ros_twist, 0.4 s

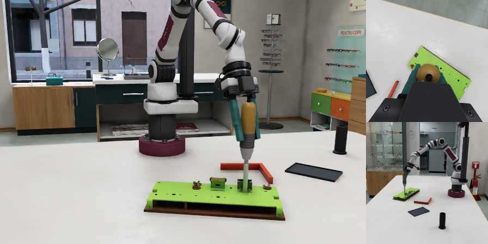R 508 118 174, 38 6 -92, 17 -99 0, 35. Camera 1318 -231 385, -95 22 -20, 23 97 1

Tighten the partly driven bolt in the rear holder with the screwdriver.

twist: {linear: {x: 0.001, y: 0.000, z: 0.011}, angular: {x: 0.00, y: 0.00, z: 0.00}}
gripper: {position: 0.001}
